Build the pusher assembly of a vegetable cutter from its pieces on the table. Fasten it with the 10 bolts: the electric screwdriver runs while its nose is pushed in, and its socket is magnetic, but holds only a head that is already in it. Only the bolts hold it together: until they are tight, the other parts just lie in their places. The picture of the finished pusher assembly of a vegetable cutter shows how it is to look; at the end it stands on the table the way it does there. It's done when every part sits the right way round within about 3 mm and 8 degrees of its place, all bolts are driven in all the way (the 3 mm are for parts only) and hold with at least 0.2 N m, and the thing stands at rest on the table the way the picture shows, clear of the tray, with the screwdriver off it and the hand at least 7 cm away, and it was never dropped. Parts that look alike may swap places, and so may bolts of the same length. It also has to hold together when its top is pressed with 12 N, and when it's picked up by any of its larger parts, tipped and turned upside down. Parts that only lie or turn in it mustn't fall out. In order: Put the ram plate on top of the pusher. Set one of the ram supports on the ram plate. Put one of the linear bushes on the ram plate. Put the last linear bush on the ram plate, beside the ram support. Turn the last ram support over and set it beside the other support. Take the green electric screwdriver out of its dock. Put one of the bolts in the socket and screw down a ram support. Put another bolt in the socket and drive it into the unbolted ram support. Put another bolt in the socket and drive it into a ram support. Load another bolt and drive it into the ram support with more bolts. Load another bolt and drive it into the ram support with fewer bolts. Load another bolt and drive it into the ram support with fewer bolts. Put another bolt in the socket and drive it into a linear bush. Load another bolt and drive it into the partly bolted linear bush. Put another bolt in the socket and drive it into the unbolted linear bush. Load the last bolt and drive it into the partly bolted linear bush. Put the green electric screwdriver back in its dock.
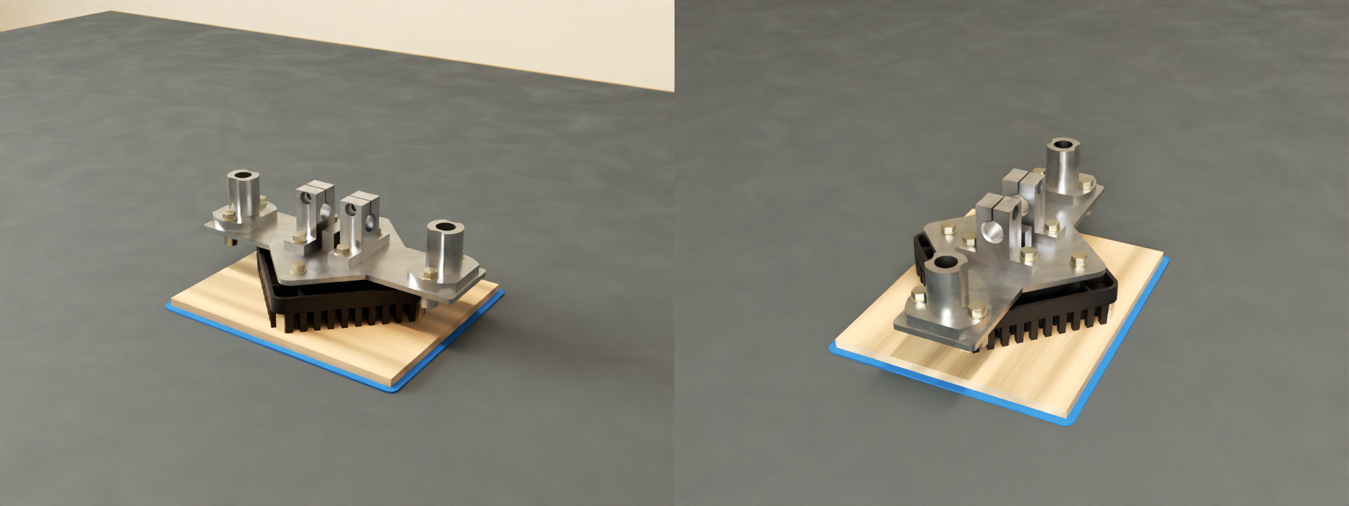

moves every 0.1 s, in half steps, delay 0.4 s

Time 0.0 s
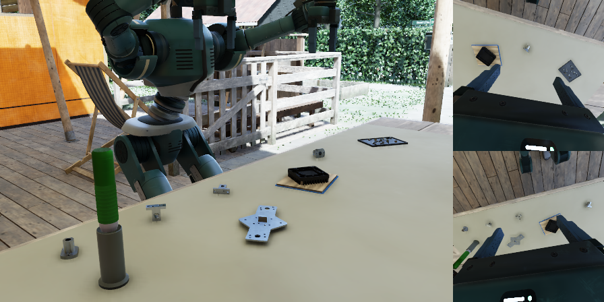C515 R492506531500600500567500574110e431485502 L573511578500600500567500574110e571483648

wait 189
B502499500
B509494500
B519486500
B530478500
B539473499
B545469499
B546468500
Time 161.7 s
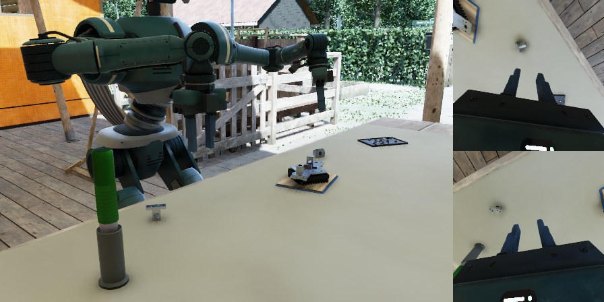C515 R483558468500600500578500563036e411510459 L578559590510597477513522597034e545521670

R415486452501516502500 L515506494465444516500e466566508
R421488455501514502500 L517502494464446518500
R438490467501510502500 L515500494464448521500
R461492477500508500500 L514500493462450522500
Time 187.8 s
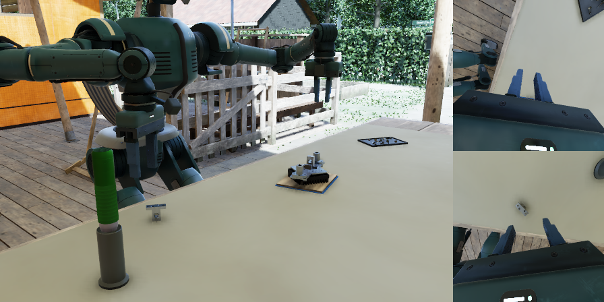C515 R456566453500600501461500408057e382511464 L578551593500600500587500451024e553521659

R509524504500564500500
R509522504500554500500
R505518504500538500500
R501512502500524500500
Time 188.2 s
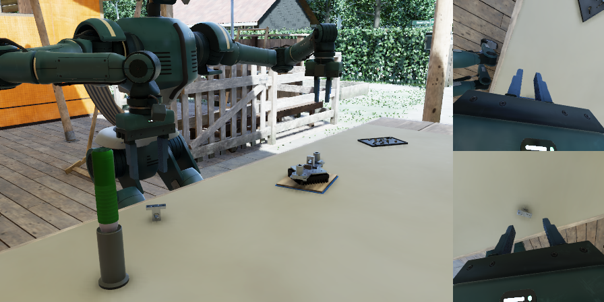C515 R459568454500600500421500439057e384513463 L578551593500600500587500451024e553521659

R500506500500512500500
hold
hold
hold
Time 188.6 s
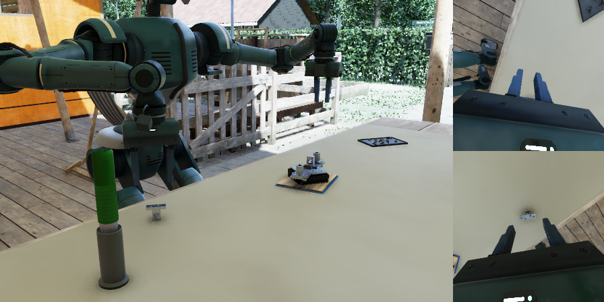C515 R460573455500600500403500474057e386514463 L578552593500600500587500451024e553521659

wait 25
R500502500
R501506502
R501512502500502500500
R502520504
R502528504
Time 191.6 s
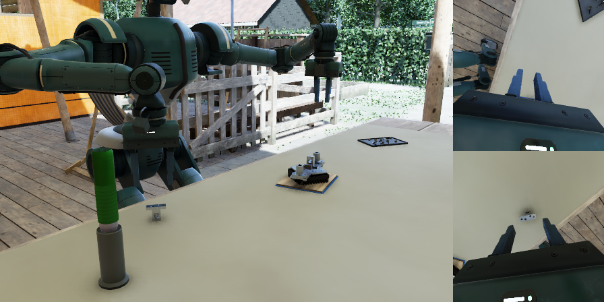C515 R460574455500600500402500480057e386515463 L578551593500600500587500451024e553521659

R504534503
R504536503e506504499
R502534504500502500500
R501528502
